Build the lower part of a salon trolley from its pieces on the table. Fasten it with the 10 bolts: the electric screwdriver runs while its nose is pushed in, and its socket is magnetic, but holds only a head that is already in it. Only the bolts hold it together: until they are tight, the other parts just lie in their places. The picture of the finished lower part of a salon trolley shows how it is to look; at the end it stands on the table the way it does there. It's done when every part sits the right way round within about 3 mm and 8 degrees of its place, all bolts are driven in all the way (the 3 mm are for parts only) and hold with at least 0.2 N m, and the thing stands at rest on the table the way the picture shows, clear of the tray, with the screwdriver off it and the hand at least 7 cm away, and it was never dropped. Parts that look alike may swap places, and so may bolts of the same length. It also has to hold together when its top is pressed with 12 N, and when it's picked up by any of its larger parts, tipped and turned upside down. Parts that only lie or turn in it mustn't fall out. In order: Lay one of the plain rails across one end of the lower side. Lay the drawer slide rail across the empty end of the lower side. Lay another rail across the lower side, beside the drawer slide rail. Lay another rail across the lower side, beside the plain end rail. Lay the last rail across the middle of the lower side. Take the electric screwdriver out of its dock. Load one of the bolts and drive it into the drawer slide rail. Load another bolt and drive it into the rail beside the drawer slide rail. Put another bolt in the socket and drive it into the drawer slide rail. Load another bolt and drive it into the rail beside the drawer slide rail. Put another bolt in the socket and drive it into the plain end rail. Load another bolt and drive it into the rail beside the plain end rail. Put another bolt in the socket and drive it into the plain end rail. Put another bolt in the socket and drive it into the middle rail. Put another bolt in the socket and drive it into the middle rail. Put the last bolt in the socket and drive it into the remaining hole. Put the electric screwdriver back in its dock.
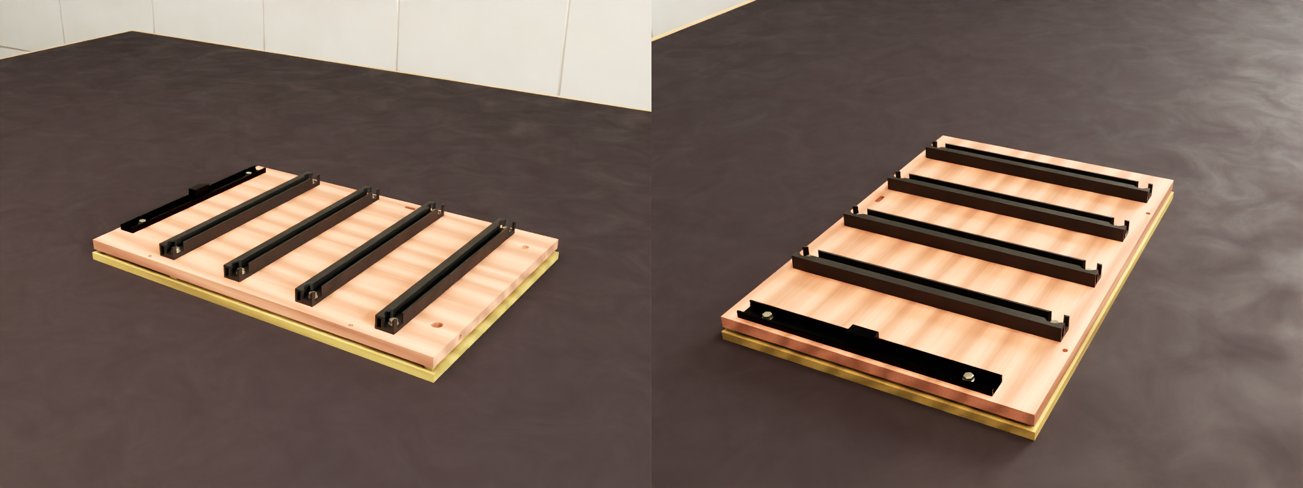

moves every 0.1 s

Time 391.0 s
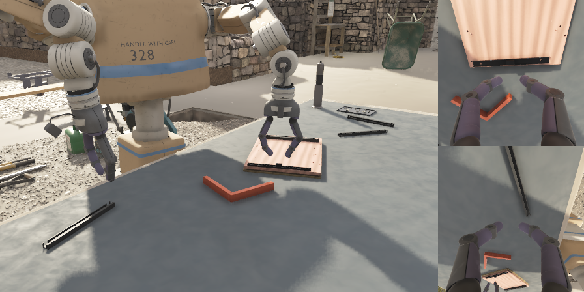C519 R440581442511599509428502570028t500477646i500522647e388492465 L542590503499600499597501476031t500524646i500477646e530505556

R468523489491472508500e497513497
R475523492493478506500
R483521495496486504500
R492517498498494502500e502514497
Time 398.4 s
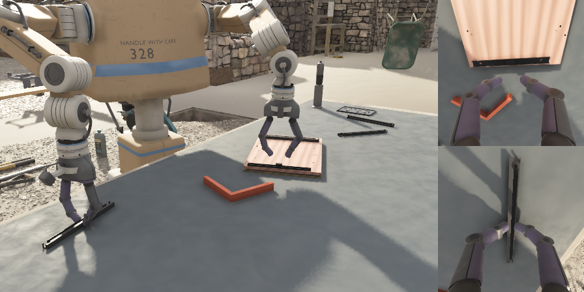C519 R429605438500600500409500542007t500489645i500513646e389505463 L542590503499600499597501476031t500524646i500477646e530505555

hold
hold
Rt500530482
hold
hold
Ri500456469
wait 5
Ri500456468
hold
hold
hold
hold
R500498501
R500492501
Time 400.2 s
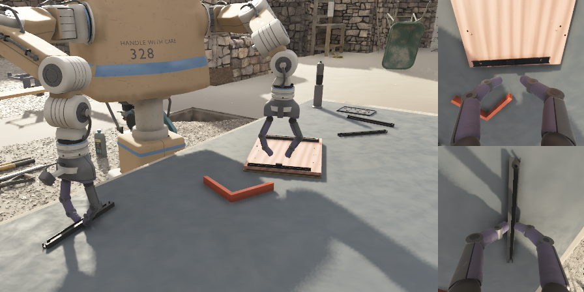C519 R429605438500600500409500542007t500489645i500513646e388508463 L542590503499600499597501476031t500524646i500477646e530505555

R501485502500501500500
R505474505500503500500
R510465508500506500500
R520466513500516500500e515480501
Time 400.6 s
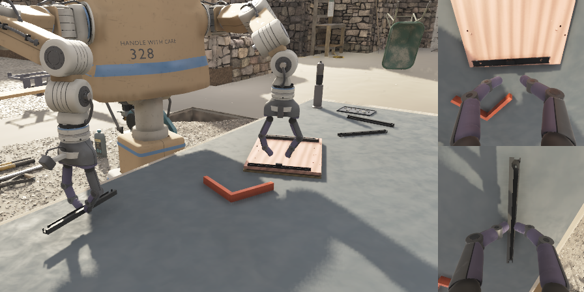C519 R431595439501600500411501546007t500489645i500513646e387504463 L542590503499600499597501476031t500524646i500477646e530505555

R531471518500527500500t500529482e527479502 Le498502499
R541478521500534501500
R544487524501537501500e541492506
R547490525501538500500
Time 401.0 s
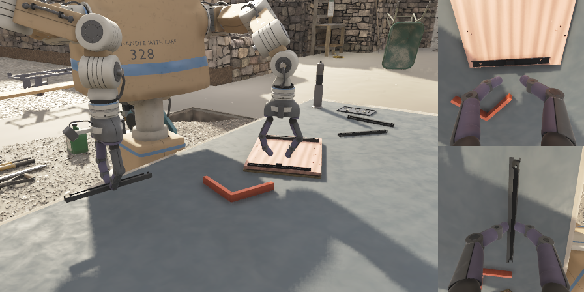C519 R447586447500600500440500580007t500489645i500512646e399497464 L542590503499600499597501476031t500524646i500477646e531505556

R547494526500538500500e546496510
R549494526500537500500
R548496525500537500500e549498518
R546497525500537500500
